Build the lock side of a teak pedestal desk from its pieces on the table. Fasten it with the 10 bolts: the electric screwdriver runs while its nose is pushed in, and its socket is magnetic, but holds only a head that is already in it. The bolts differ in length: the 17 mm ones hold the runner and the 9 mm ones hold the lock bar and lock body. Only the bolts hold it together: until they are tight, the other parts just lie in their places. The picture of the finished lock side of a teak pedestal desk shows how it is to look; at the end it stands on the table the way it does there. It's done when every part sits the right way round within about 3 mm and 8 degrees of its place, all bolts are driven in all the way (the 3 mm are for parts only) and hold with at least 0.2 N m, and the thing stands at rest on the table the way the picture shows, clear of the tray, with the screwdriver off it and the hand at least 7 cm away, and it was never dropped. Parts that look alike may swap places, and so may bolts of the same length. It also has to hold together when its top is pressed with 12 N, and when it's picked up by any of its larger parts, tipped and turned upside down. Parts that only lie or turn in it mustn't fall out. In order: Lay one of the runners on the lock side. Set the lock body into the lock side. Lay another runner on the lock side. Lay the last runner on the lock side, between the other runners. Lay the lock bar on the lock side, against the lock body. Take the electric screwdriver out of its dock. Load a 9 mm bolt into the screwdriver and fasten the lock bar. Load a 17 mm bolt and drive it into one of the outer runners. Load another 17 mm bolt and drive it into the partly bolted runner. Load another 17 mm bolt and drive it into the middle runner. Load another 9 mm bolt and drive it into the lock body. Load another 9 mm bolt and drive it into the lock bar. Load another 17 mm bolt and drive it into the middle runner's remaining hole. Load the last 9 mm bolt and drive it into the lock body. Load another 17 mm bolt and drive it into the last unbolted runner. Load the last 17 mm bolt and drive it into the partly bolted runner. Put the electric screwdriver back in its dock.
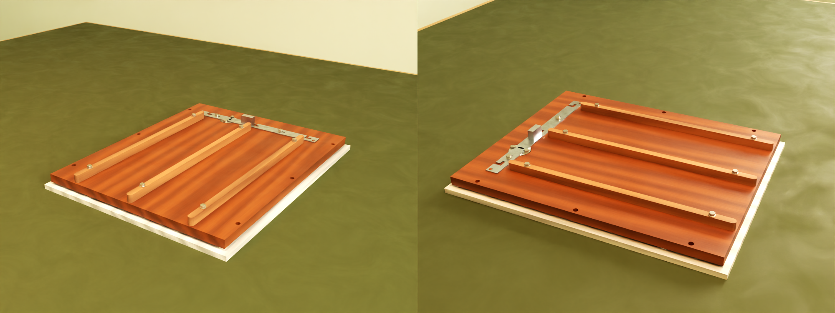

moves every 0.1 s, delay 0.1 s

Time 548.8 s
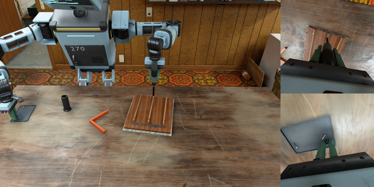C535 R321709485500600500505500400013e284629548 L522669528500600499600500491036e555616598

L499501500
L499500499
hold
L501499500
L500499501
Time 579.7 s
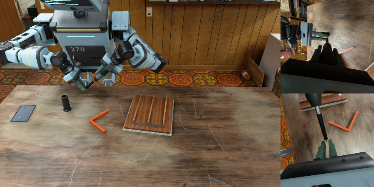C535 R421674508552586495490500401012e317625525 L446650505430571507571570493036e527653550

R477501497502503502500 L518496493501498496500
R467500494503504504500 L527498488502496494500
R458499493504505506500e474491513 L535501483503495491500
R452498491504507507500 L542505479504494488500
R449499489504508507500 L545508476504493486500
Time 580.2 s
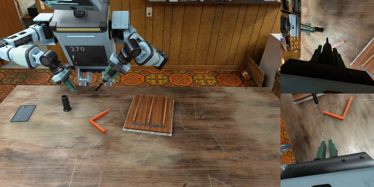C535 R401674505544590495480504402012e304621531 L462650497440580506580560502036e530646550

R448502489505508507500 L546511474503492485500e509477497
R447501488505508507500e475493517 L546510473502491485500e511471498
R449501489504507507500 L545510475502491486500e506476497
R452500489503507507503 L542508476502492486500e502478496
R452502489503507508500 L543509474501492486500
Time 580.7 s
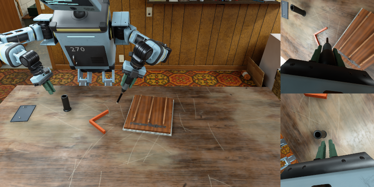C535 R373675499532595497466508406012e290619541 L487656484463593503592535518036e533634548

R448501488503508508500 L545509472501491486500
R447501489503508508496 L545509472501491486500
R448501490503509508500 L545508472500491485500
R453505490502508508500e490496511 L543509473499491486500
R458511490502507507500 L540511476499491487500e489490489
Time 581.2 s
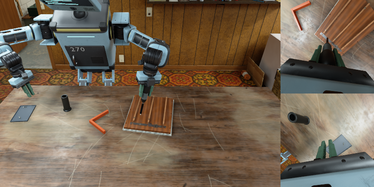C535 R344677492516599498450507414011e282617549 L514662468491600500593509536036e528628542

R463519491502508507500 L532511481499493490500
R466525491502509508500 L521508486499496493500
R471534494502508508500 L511508493499498496500
R478538495501507507500 L503506496499499498500
R486535498500506505500 L500504499
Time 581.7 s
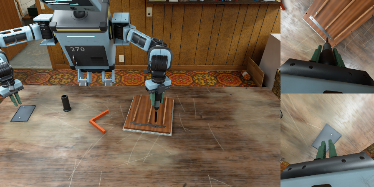C535 R329691488504600500438503422011e282621549 L523666463500600499591501542036e525626539

R491527499499504503500
R494518499500502502500
R497511499 L500499500
hold
hold
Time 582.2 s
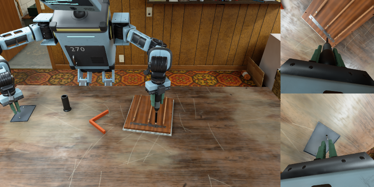C535 R326700488500600500435501424011e283625548 L523667462500600499591500542036e525626539

hold
R500500500
hold
hold
hold
R500500501
hold
hold
R500500500
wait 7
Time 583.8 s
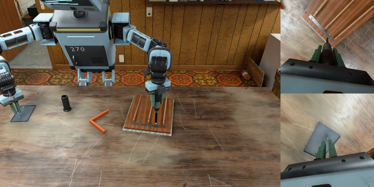C535 R326700488501600500435501424011e283625549 L522667462500600499591500542036e525626539

hold
hold
hold
hold
hold
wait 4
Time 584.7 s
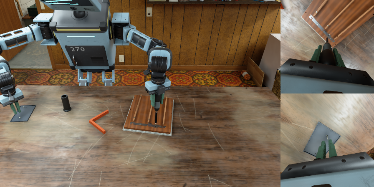C535 R326700488501600500435501424011e283625549 L522667462500600499591500542036e525626539

hold
hold
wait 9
R500501500
R500503500 L500500500
R500505500
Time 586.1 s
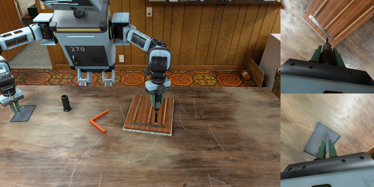C535 R326701488501600500435501424011e283625548 L522667462500600499591500542036e525626539

R499505500 L499501500
R499505500 L499501500
R500505500 L500501500
R500505500 L500501500
R500505500
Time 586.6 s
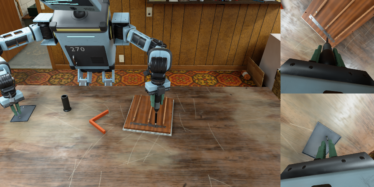C535 R326704488501600500435501424011e283627548 L522668462500600499591500542036e525627539

R500506500 L500500500
R500506500 L500500500
R500505500 L500501500
R500505500 L500501500
R499506500 L500502501
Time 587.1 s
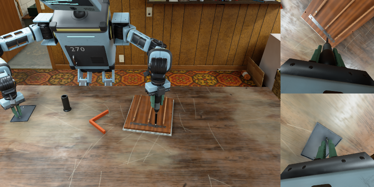C535 R326707488501600500435501424011e284628548 L522669462500600499591500542036e525627539

R499506500 L500502501
R500505500500501500500 L500503500
R501504500 L499504500
R500503500 L499505500
L500504500
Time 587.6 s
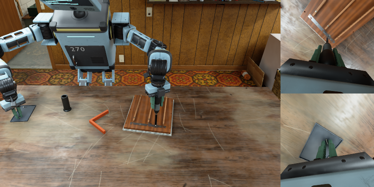C535 R326709488500600500434500425011e284629548 L522671462500600499591500542036e525628539

L500502500
L499500499
L500499499
L501499500
hold
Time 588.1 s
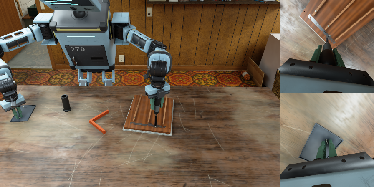C535 R326709488500600500434500425011e284629547 L522672462500600499591500542036e525629539

L500500501
L499500501
L498500500
hold
L500499498
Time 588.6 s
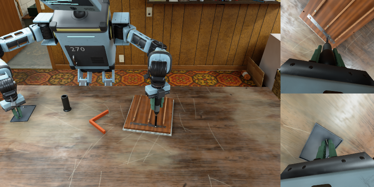C535 R326709488500600500434500425011e284629547 L522672462500600499591500542036e525629539

hold
L501499500
L500500501
L499500502
L498500501
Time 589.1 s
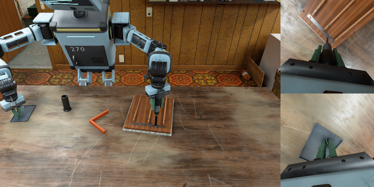C535 R326709488500600500434500425011e284629547 L522673463500600499591500542036e525629539

hold
L499500499
L500500499
hold
hold
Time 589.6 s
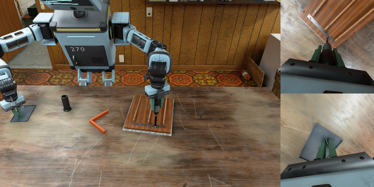C535 R326709488500600500434500425011e284629547 L522673462500600499591500542036e525629539

hold
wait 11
R500501501500500500490
hold
hold
hold
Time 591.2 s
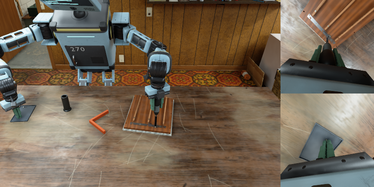C535 R326709488500600500434500425002e284629548 L522673462500600499591500542036e525629539

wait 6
L500500500
L500502500
L500505500
L500507500
L500507500
hold
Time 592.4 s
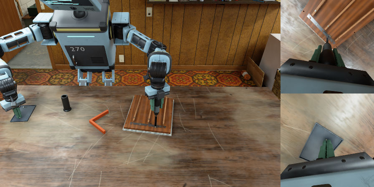C535 R326709488500600500434500425002e284629548 L522674462500600499591500542036e525630539

L500506501
L500504500
L500506500
L499506500
L499506501
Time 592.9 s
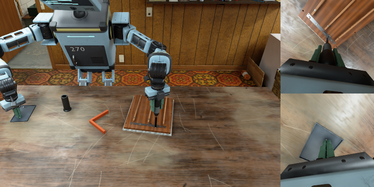C535 R326709488500600500434500425002e284629548 L522675462501600498591500542036e525630539

L499506501
L500507501
L500507500
L500507500
L500508500
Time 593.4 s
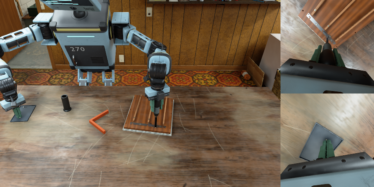C535 R326709488500600500434500425002e284629548 L522675462500600498591500542036e525630539

hold
hold
hold
R500501499 L499508501
hold
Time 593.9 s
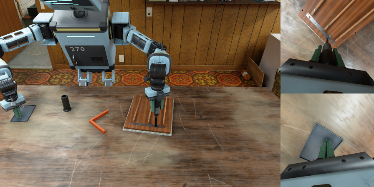C535 R326709488500600500434500425002e284629548 L522676462501600498591500542036e525630539

hold
hold
hold
L499508500
hold
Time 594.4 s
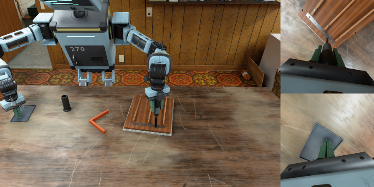C535 R326709488500600500434500425002e284629548 L522676462501600498591500542036e525630540

hold
hold
L499508500
hold
hold
